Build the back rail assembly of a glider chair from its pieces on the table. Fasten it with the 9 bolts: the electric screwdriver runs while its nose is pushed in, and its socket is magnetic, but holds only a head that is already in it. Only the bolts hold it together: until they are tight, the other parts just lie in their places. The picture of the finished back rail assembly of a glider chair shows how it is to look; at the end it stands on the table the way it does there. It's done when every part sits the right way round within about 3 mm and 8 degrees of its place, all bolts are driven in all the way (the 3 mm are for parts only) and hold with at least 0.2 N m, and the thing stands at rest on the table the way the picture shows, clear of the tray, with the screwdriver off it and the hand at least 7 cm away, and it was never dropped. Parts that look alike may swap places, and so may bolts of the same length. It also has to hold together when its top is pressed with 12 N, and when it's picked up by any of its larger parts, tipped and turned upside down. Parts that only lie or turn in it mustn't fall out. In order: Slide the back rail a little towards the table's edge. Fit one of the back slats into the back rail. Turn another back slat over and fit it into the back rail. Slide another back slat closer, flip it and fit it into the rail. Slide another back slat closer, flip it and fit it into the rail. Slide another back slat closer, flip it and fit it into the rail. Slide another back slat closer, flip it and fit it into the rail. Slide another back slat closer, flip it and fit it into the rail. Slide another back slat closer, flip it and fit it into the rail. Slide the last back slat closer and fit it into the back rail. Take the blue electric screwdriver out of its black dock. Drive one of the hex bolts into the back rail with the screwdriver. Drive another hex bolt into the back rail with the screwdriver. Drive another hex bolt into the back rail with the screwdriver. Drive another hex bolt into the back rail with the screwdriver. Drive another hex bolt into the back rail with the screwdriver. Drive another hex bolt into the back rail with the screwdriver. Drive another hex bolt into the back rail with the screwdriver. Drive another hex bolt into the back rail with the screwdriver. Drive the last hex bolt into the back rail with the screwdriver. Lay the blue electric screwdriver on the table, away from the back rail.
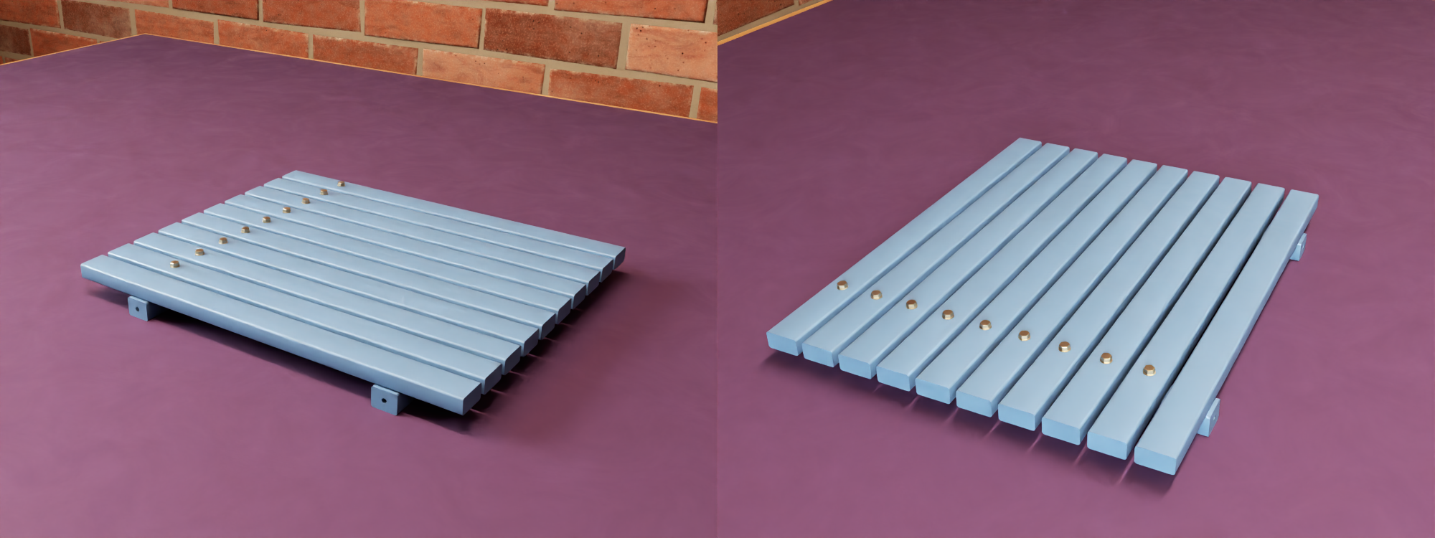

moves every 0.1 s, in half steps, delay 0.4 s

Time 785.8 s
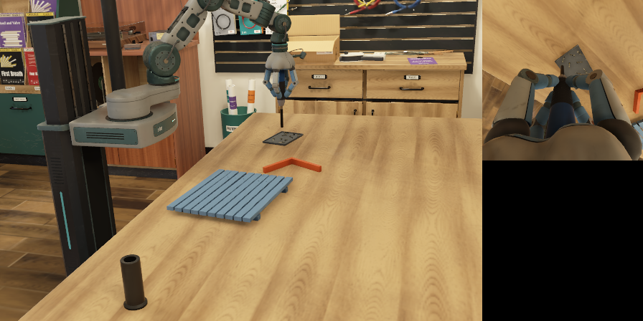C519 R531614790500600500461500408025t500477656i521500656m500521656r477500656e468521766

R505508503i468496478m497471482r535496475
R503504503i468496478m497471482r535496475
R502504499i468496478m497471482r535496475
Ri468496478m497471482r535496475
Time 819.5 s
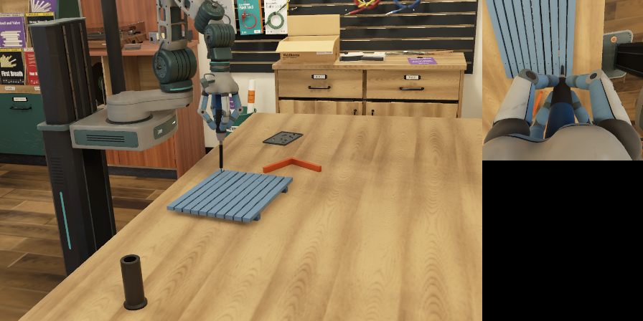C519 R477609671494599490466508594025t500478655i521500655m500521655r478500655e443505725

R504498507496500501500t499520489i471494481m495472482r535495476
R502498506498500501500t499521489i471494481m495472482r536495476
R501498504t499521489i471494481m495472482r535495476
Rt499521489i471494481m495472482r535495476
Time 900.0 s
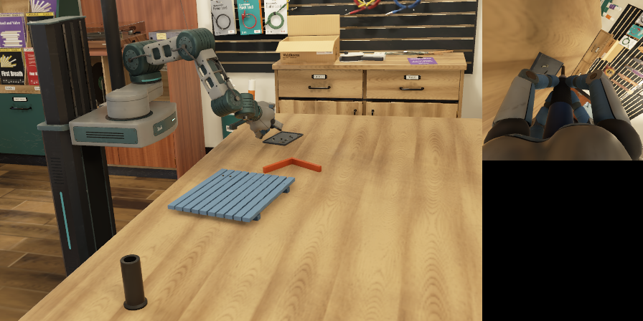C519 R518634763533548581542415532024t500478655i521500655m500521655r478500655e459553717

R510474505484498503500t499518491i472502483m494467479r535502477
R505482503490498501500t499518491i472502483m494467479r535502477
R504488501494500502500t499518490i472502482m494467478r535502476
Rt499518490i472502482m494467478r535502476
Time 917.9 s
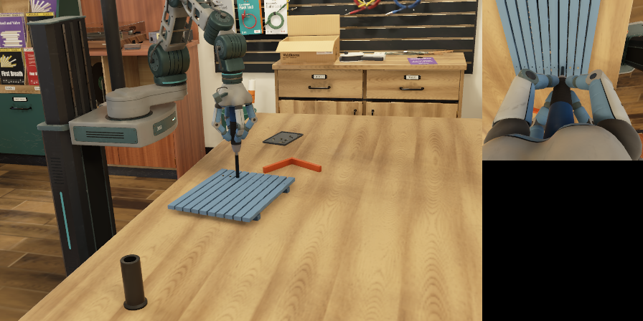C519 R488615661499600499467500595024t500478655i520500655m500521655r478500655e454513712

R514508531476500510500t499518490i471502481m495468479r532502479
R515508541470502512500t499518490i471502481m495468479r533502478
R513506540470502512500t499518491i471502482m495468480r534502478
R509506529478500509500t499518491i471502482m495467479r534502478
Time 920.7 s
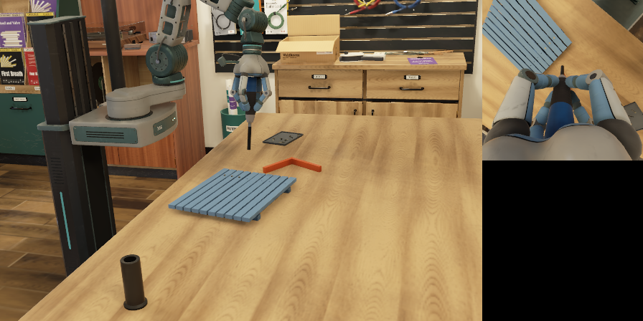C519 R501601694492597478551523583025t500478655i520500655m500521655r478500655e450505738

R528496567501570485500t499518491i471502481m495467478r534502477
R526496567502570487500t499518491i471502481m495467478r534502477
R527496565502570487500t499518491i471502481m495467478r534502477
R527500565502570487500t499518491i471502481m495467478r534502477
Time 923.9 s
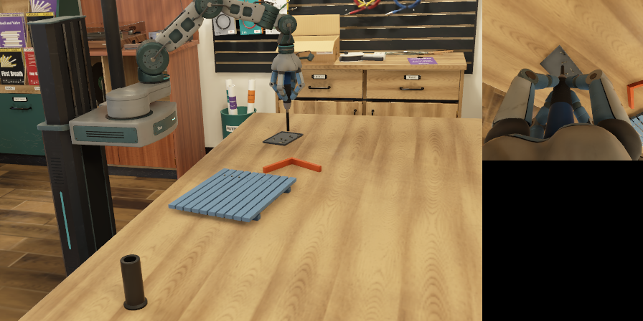C519 R536614778500600500452500412025t500478655i520500655m500521655r478500655e468526765

Rt499518491i471502482m495467478r534502477
Rt499518491i471502481m495467478r534502477
Rt499518491i471502481m495467478r534502477
Rt499518491i471502481m495467478r534502477
Rt499518491i471502482m495467478r534502477
Rt499518491i471502482m495467478r534502477
Rt499518491i471502482m495467478r534502477
Rt499518491i471502481m495467478r534502477
Rt499518491i471502481m495467478r534502477
Rt499518491i471502482m495467478r534502477
Rt499518491i471502482m495467478r534502477
Rt499518491i471502482m495467478r534502477
Rt499518491i471502481m495467478r534502477
Rt499518491i471502481m495467478r534502477
Rt499518491i471502481m495467478r534502477
Rt499518491i471502482m495467478r534502477
Rt499518491i471502482m495467478r534502477
Rt499518491i471502482m495467478r534502477
Rt499518491i471502481m495467478r534502477
Rt499518491i471502481m495467478r534502477
Rt499518491i471502481m495467478r534502477
Rt499518491i471502482m495467478r534502477
Rt499518491i471502482m495467478r534502477
Rt499518491i471502482m495467478r534502477
Rt499518491i471502481m495467478r534502477
Rt499518491i471502481m495467478r534502477
R500502500t499518491i471502481m495467478r534502477
R504510501t499518491i471502482m495467478r534502477
R507514502t499518491i471502482m495467478r534502477e508518506
R509514501498500501500t499518491i471502482m495467478r534502477
R505510503t499518491i471502481m495467478r534502477
R503508501t499518491i471502481m495467478r534502477
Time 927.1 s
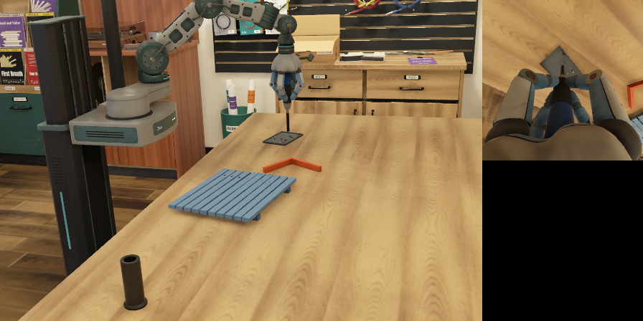C519 R536614778500600500452500412025t500478655i520500655m500521655r478500655e468527765

R501506502t499518491i471502482m495467478r534502477
R498504501t499518491i471502482m495467478r534502477
R498504501t499518491i471502482m495467478r534502477
R500504500t499518491i471502481m495467478r534502477
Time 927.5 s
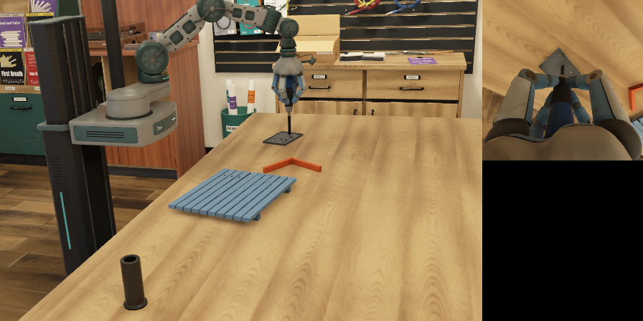C519 R537617779500600499452499412025t500478655i520500655m500521655r478500655e470530766

R498504501500492500500t499518491i471502481m495467478r534502477
R497502503500476500500t499518491i471502482m495467478r534502478
R494502508500460500500t499518491i471502482m495467478r534502478
R492502509500450500500t499518490i471502481m495467478r534502477
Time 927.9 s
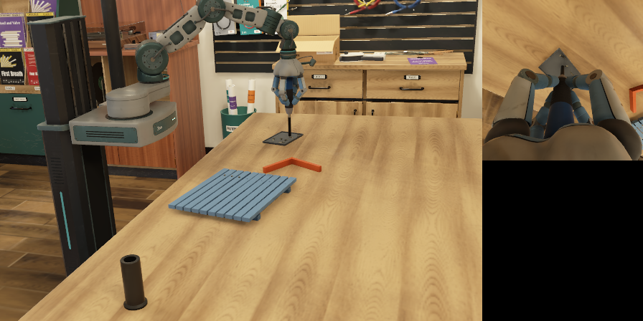C519 R537619779500600499452499412025t500478655i520500655m500521655r478500655e470530766

R492502509500444500500t499518491i471502482m495467478r534502477
R492502509500440500500t499519490i471502481m495467478r534502477
R493500511501436502500t499519490i471502481m495467478r534502477
R491500511503434501500t499519490i471502481m495467478r534502477
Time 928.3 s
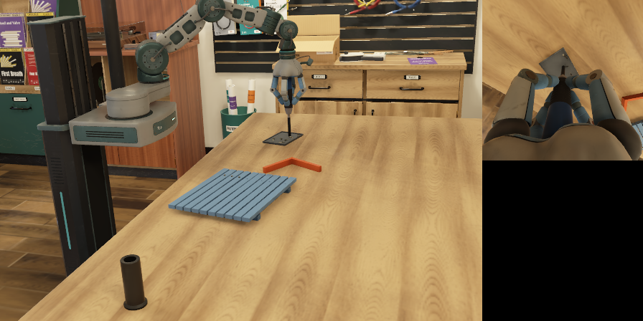C519 R537619780500600499471499404025t500478655i520500655m500521655r478500655e470530767

R490502509503432501500t499519490i471502481m495467478r534502477
R491500511500430500500t499519490i471502481m495467478r534502477
R492500513500428500500t499519491i471502482m495467479r534502478e494500506
R492502513500428500500t499519490i471502481m495467478r534502477
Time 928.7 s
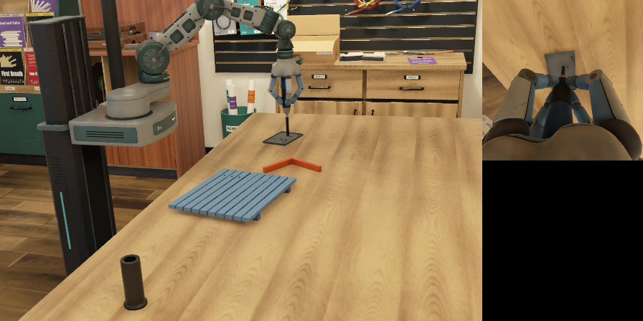C519 R535619782500600499516499401025t500478655i520500655m500521655r478500655e469528767

R489502512501428502500t499519491i471502482m495467479r534502478
R491502511501428502500t499519490i471502481m495467478r534502477
R491502511503428501500t499519491i471502482m495468479r534502478
R492500513502428499500t499519490i471502481m495467478r533502478
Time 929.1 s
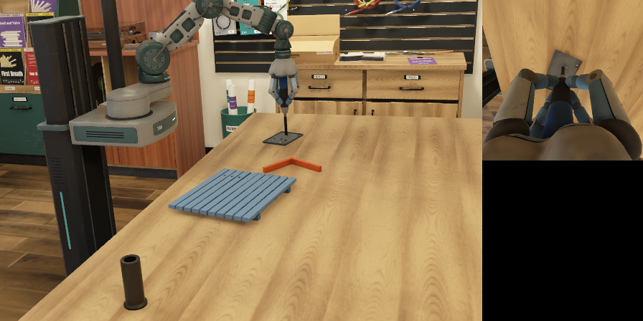C519 R533619784501600499562499422025t500477655i520500655m500521655r478500655e468527768

R491502511500432500500t499519490i471502481m495467478r533502478
R493502511501436502500t499519490i471502481m495467478r533502478
R492502509501438502500t499519490i471502481m495467478r533502478e497502503
R492500509500442500500t499519490i471502481m495467478r533502478
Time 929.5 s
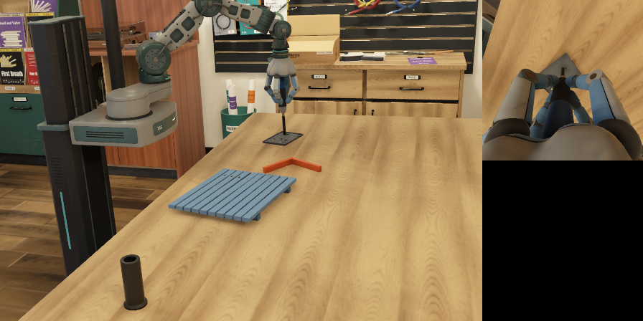C519 R531619787501600500593499464025t500477656i520500655m500521655r479500655e467526769

R493500511500446500500t499519490i471502481m495467479r533502479
R494502508501452502500t499519490i471502481m495467479r533502479
R497502503501464502500t499519490i471502481m495467478r533502478
R497502503500482500500t499519490i471502481m495467479r533502479
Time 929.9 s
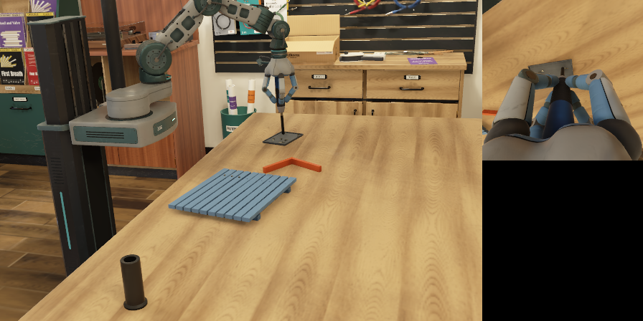C519 R530619789501600500599499511025t500477656i520500655m500521655r479500655e466525769

Rt499519490i471502481m495467479r532502479
R498502501501500502500t499519490i471502481m495467479r532502479
Rt499519490i471502481m495467479r533502479
Rt499519490i471502481m495468479r533501479
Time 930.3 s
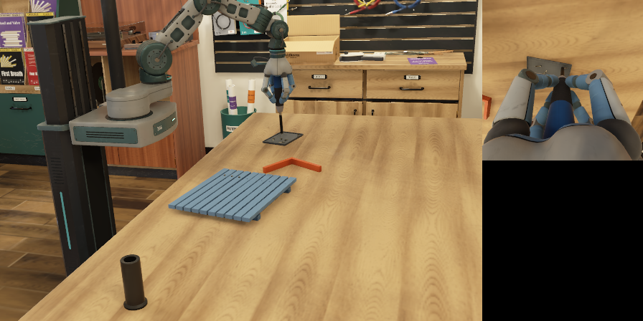C519 R529619790501600500592499540025t500478655i520500655m500521655r479500655e466524770

R500502500t499519490i471502481m495468479r533501479
Rt499519490i471502481m495468479r532501479
Rt499519490i471502481m495468479r532501479
Rt499519490i471502481m495468479r532501479
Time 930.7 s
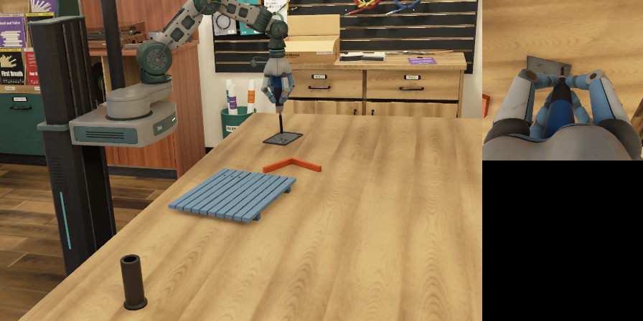C519 R528619790501600500591499541025t500478655i520500655m500521655r479500655e466524770

Rt499519490i471501481m495468479r533501479
R500502500500496500500t499519490i471501481m495468479r533501479
R498500501500476500500t499519490i471501481m495468479r532501479
R498500501501458502500t499519490i471501481m495468479r532501479
R498500501501448502500t499519490i471501481m495468479r533501478
R500500500500446500500t499519490i471501481m495468479r533501478
R498500501500446500500t499519490i471501481m495468479r533501478
R498500501501452502500t499519490i471501481m495468479r533501479
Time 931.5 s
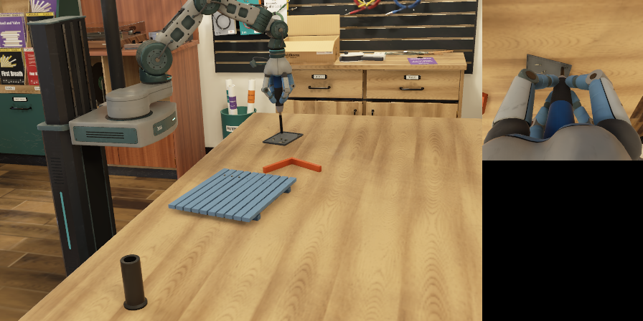C519 R528619790501600500588499548025t500478655i520500655m500521655r479500655e466524770

R499498498501472502500t499519490i471501481m495468479r533501479
R499494498500490500500t499519490i471501481m495468479r532501479
R500490500t499519490i471501481m495468479r533501479
R500486500502502499500t499519490i471501481m495468479r534501477
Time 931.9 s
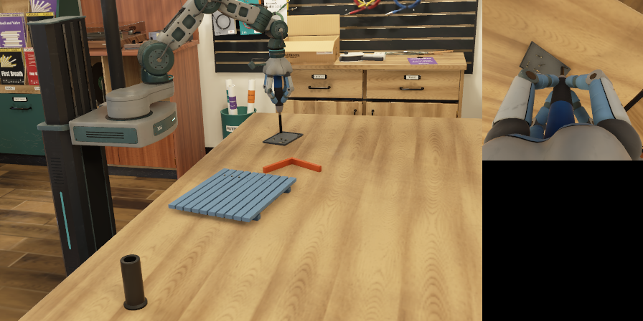C519 R528619791500600500563500577025t500478655i520500655m500521655r479500655e466523769

R502488499500510500500t499519490i471501481m495468479r534501477
R501492497500518500500t499519490i471501481m495468479r534501477
R500496500500526500500t499519490i471501481m495468479r534501477e497506503
R500496500500534500500t499519490i471501481m495468479r534501477
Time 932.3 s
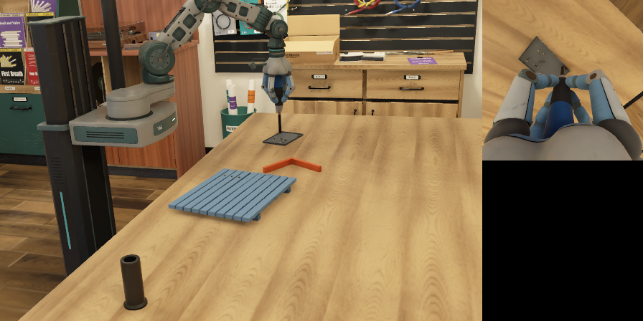C519 R528618791500600500553500585025t500478655i520500655m500521655r478500655e466522769

R500496500500544500500t499519490i471501481m495468479r534501477
R502496499500552500500t499519490i471501481m495468479r534501477
R502496499500558500500t499519489i471501481m495468479r534501477
R500496500500562500500t499519489i471501481m495468479r534501477
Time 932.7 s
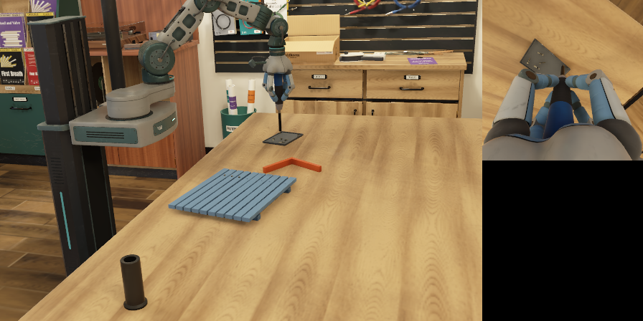C519 R528617790500600500562500578025t500478655i520500655m500521655r478500655e466522769

R499496498500564500500t499519490i471501481m495468479r534501477
R499496498502564499500t499519490i471501481m495468479r534501478
R501496497502564499500t499519490i471501481m495468479r534501478
R500496500500564500500t499519490i471501481m495468479r534501477e496508506
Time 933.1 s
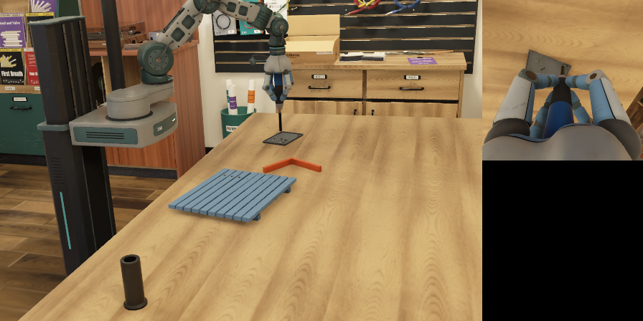C519 R529617790500600500586500551025t500478655i520500655m500521655r478500655e465523769

R500496500500564500500t499519490i471501481m495468479r534501477
R500496500500564500500t499519490i471501481m495468479r534501478
R501496497500562500500t499519490i471501481m495468479r534501478
R502496499500556500500t499519490i471501481m495468479r534501478
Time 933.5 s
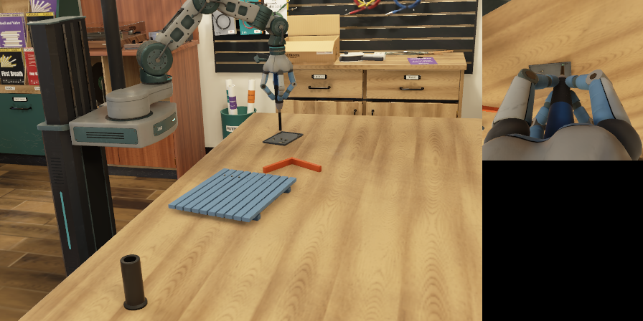C519 R529616790501600501600499506025t500478655i520500655m500521655r478500655e465523769

R500496500500546500500t499519490i471501481m495468479r534501477
R500496500500538500500t499519490i471501481m495468479r534501477
R499498498500528500500t499519490i471501481m495468479r534501477
R499498496502520499500t499519490i471501481m495468479r534501478
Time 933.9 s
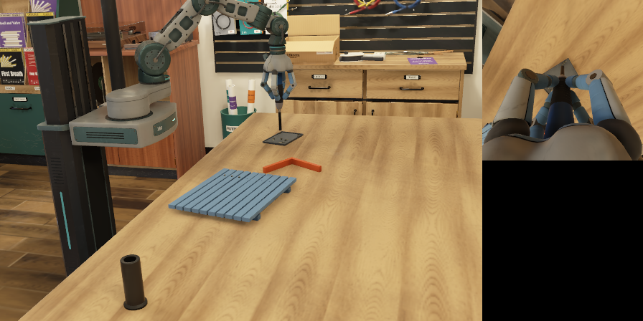C519 R529616790500600500592500460025t500478655i520500655m500521655r478500655e464524770

R496496489507512496500t499519490i471501481m495468479r534501478
R493492479513508494500t499519490i471501481m495468479r534501477
R485492467521508493500t499519490i471501481m495468479r534501477
R481494456529512491500t499519490i471501481m495468479r534501477
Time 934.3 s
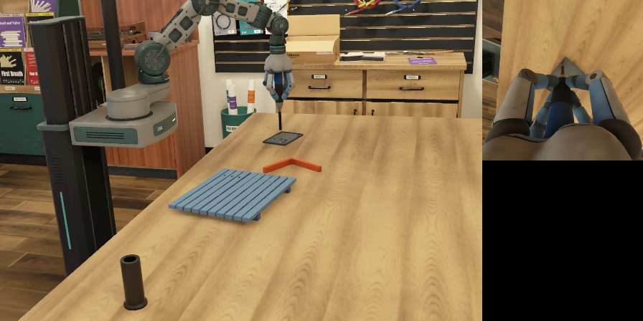C519 R529616790500600500577500436025t500478655i520500655m500521655r478500655e464525770

R477500442538514488500t499519490i471501481m495468479r534501477
R470506434546516487500t499519490i471501481m495468479r534501477e467478424
R468516426555518487500t499519490i471501481m495468479r534501477
R467528424559518487500t499519490i471501481m495468479r534501477
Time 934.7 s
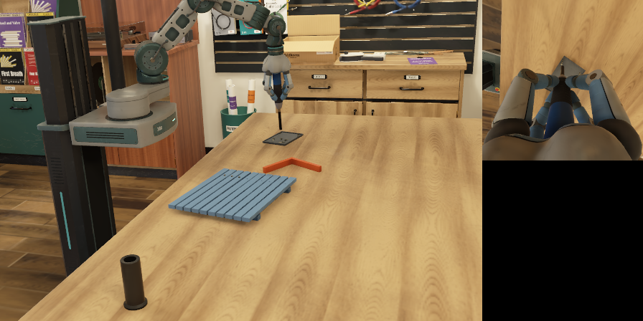C519 R527615787504600508571503430024t500478655i520500655m500521655r478500655e461521765

R471540423561518489500t499519490i471501481m495468479r534501477
R473546431562518490500t499519490i471501481m495468479r534501477
R477548442556516492500t499519490i471501481m495468479r534501477
R482546451550512492500t499519490i471501481m495468479r534501477
